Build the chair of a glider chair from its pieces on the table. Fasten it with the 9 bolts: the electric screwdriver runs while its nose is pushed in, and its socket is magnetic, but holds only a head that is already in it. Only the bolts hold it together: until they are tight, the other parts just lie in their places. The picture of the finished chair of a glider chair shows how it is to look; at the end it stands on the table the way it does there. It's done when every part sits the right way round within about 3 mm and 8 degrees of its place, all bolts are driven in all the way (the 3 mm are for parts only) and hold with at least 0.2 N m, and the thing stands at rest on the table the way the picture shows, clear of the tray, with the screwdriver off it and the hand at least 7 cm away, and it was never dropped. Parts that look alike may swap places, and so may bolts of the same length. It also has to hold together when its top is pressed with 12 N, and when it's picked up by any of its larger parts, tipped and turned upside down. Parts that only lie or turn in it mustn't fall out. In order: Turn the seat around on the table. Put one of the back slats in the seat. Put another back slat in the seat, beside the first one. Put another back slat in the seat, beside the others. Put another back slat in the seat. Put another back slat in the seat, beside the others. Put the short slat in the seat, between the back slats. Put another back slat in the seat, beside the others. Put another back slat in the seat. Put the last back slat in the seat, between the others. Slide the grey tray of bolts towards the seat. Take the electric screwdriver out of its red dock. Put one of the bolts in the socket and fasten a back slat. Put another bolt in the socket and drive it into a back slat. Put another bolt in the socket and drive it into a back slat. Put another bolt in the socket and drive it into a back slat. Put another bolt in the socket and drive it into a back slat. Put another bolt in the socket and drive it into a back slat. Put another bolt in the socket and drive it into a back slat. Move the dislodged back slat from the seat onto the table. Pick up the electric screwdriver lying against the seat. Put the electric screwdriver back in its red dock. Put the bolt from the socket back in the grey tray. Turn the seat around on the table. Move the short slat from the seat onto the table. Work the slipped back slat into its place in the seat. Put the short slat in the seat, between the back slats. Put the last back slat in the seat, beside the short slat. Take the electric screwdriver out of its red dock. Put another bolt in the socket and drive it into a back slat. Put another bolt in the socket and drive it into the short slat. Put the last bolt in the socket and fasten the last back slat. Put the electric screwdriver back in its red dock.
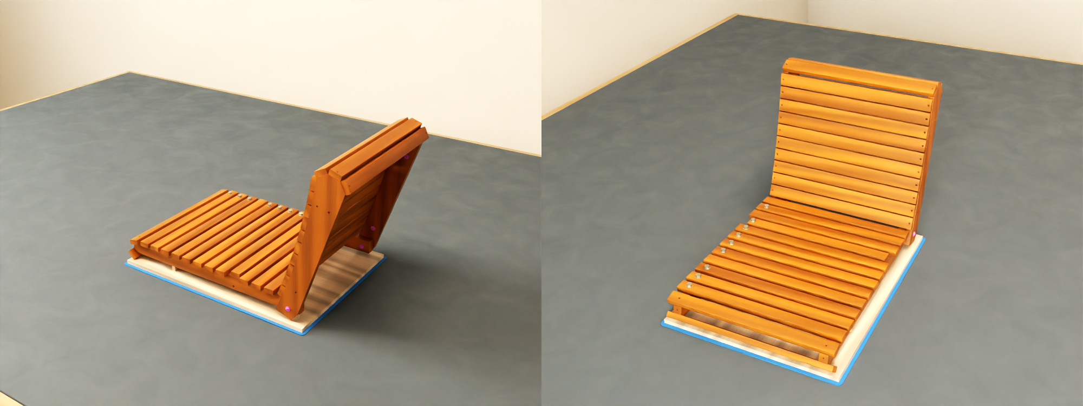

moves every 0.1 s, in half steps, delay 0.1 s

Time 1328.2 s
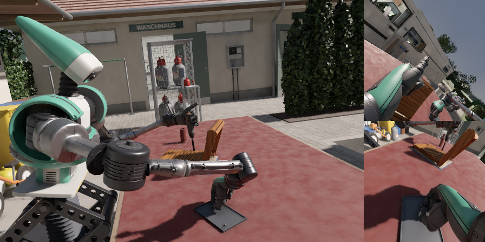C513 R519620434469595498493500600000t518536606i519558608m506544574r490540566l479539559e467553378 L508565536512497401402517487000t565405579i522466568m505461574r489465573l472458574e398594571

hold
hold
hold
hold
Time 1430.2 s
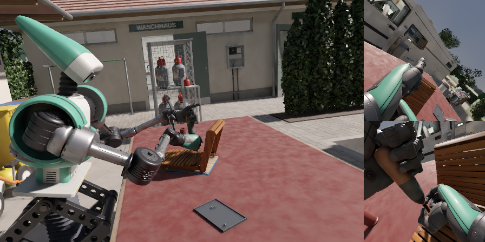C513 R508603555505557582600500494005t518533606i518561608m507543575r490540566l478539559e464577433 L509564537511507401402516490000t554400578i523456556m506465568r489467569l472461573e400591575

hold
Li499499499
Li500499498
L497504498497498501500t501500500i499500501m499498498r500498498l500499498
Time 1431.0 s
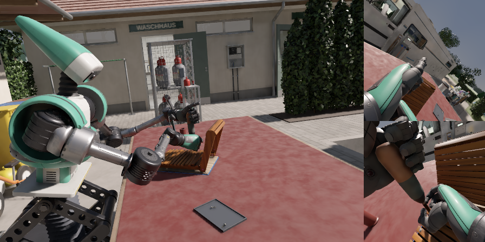C513 R508603555505557582600500494005t518533606i518561608m507543575r490540566l478539559e464577433 L509563537510507401402516491000t559402579i522452575m504454583r487455581l472455575e400590575

Li500493508m500491506r500493504l499494500
Li500497503m500497502r500497501
Lr500499500l499500500
Ll500501500
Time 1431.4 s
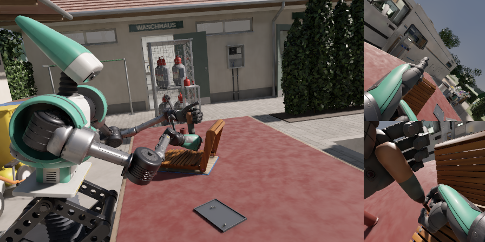C513 R508603555505557582600500494005t518533606i518561608m507543575r490540566l478539559e464577433 L509564537511507401402516491000t564404580i522442588m505441593r488445588l471447576e400590575

hold
hold
hold
hold
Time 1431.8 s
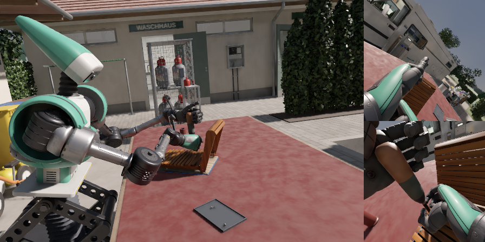C513 R508603555505557582600500494005t518533606i518561608m507543575r490540566l478539559e464577433 L509564537511507401402516491000t564405580i522442588m505440593r488444588l471448576e400590575

hold
hold
hold
hold
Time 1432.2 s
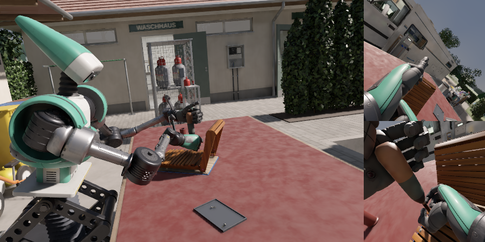C513 R508603555505557582600500494005t518533606i518561608m507543575r490540566l478539559e464577433 L509564537511507401402516490000t564405580i522442588m505440593r488444588l471448576e400590575

hold
hold
hold
hold
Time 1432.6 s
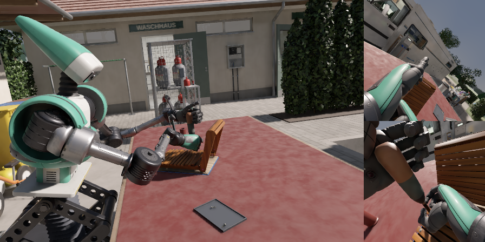C513 R508603555505557582600500494005t518533606i518561608m507543575r490540566l478539559e464577433 L509564537511507401402516490000t564405580i522442588m505440593r488444588l471448576e400590575

hold
hold
hold
hold
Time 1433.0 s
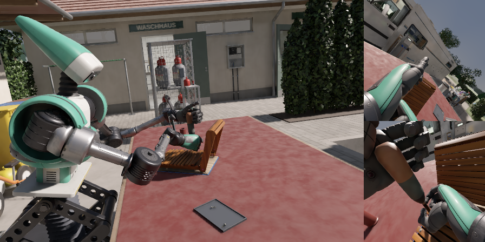C513 R508603555505557582600500494005t518533606i518561608m507543575r490540566l478539559e464577433 L509564537511507401402516490000t564405580i522442588m505440593r488444588l471448576e400590575

hold
hold
hold
hold
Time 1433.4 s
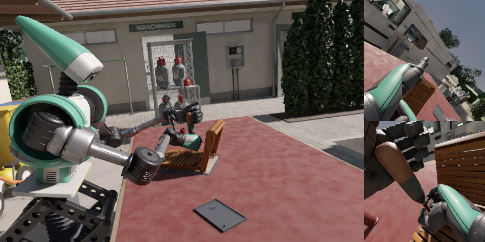C513 R508603555505557582600500494005t518533606i518561608m507543575r490540566l478539559e464577433 L509564537511507401402516490000t564405580i522442588m505440593r488444588l471448576e400590575

hold
hold
hold
hold
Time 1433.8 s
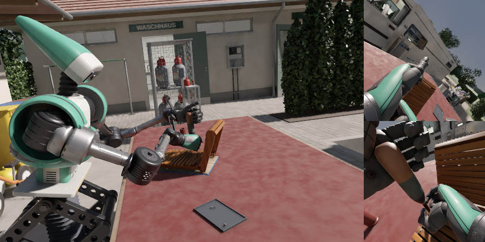C513 R508603555505557582600500494005t518533606i518561608m507543575r490540566l478539559e464577433 L509564537511507401402516490000t564405580i522442588m505440593r488444588l471448576e400590575

hold
hold
hold
hold
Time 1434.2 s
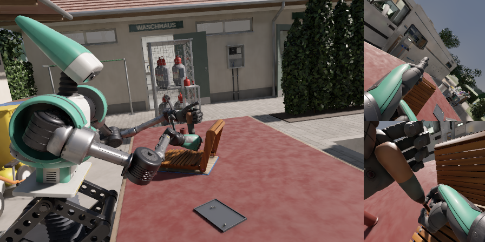C513 R508603555505557582600500494005t518533606i518561608m507543575r490540566l478539559e464577433 L509564537511507401402516490000t564405580i522442588m505440593r488444588l471448576e400590575

hold
hold
hold
hold
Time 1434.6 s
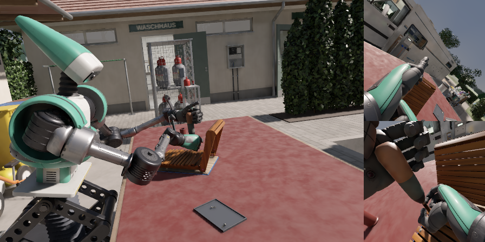C513 R508603555505557582600500494005t518533606i518561608m507543575r490540566l478539559e464577433 L509564537511507401402516490000t564405580i522442588m505440593r488444588l471448576e400591575

hold
hold
hold
hold
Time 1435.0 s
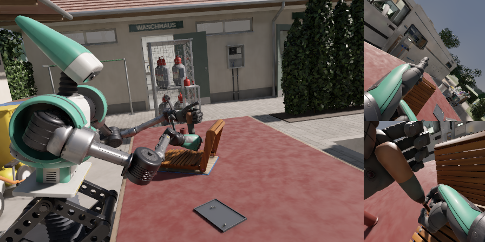C513 R508603555505557582600500494005t518533606i518561608m507543575r490540566l478539559e464577433 L509564537511507401402516490000t564405580i522442588m505440593r488444588l471448576e400591575

hold
hold
hold
hold
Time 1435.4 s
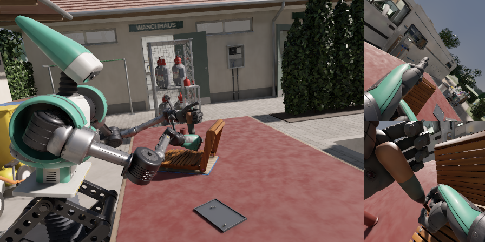C513 R508603555505557582600500494005t518533606i518561608m507543575r490540566l478539559e464577433 L509564537511507401402516490000t564405580i522442588m505440593r488444588l471448576e400591575

hold
hold
hold
hold
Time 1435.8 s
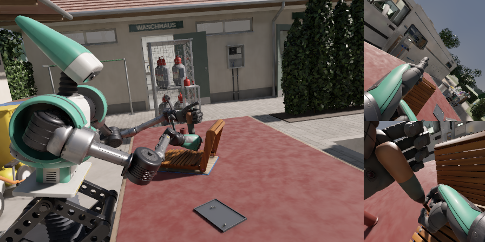C513 R508603555505557582600500494005t518533606i518561608m507543575r490540566l478539559e464577433 L509564537511507401402516490000t564405580i522442588m505440593r488444588l471448576e400591575

hold
hold
hold
hold
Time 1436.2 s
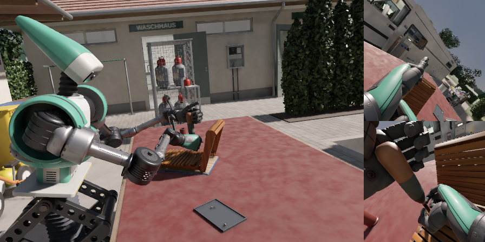C513 R508603555505557582600500494005t518533606i518561608m507543575r490540566l478539559e464577433 L509564537511507401402516490000t564405580i522442588m505440593r488444588l471448576e400591575

hold
hold
hold
hold
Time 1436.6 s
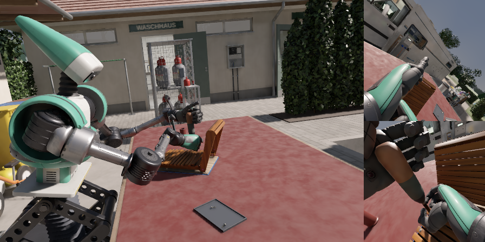C513 R508603555505557582600500494005t518533606i518561608m507543575r490540566l478539559e464577433 L509564537511507401402516490000t564405580i522442588m505440593r488444588l471448576e400591575

hold
hold
hold
hold
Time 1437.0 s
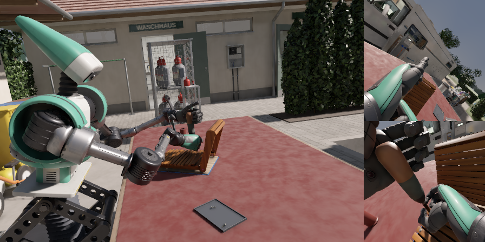C513 R508603555505557582600500494005t518533606i518561608m507543575r490540566l478539559e464577433 L509564537511507401402516490000t564405580i522442588m505440593r488444588l471448576e400591575

hold
hold
hold
hold
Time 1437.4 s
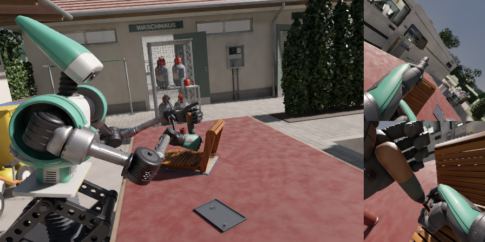C513 R508603555505557582600500494005t518533606i518561608m507543575r490540566l478539559e464577433 L509564537511507401402516490000t564405580i522442588m505440593r488444588l471448576e400591575

hold
hold
hold
hold
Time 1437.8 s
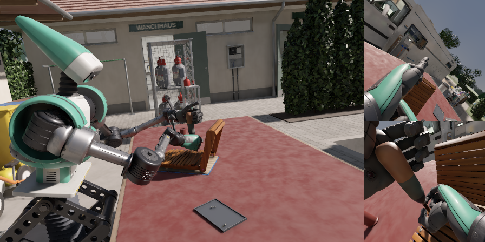C513 R508603555505557582600500494005t518533606i518561608m507543575r490540566l478539559e464577433 L509564537511507401402516490000t564405580i522442588m505440593r488444588l471448576e400591575

hold
hold
L496500499498500503500i500495506m500495506r500496506l500497505
L491502503491500511500
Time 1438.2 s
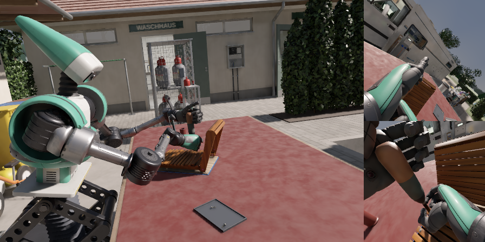C513 R508603555505557582600500494005t518533606i518561608m507543575r490540566l478539559e464577433 L509564537511507401402516490000t564405580i522442588m505440593r488444588l471448576e400591575

L487506506486500515500i500496504m500496504
L487510506484502513500
L490510505488502511500
L491510503488500511500
